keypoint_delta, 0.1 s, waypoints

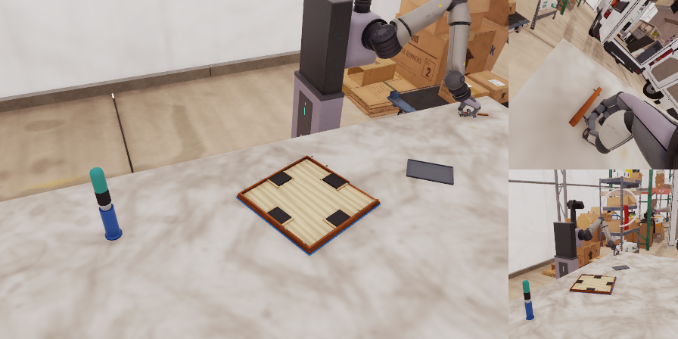R 837 916 1523, 2 99 12, 100 0 -10, 0, tips 14 34 90, 16 43 92, 6 36 60, -8 34 53. Base. Camera 914, 0 61 79, 100 0 0

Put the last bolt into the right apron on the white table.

R502501501498500501498500501t501503499i500497499m500500497r500501497 B501500500
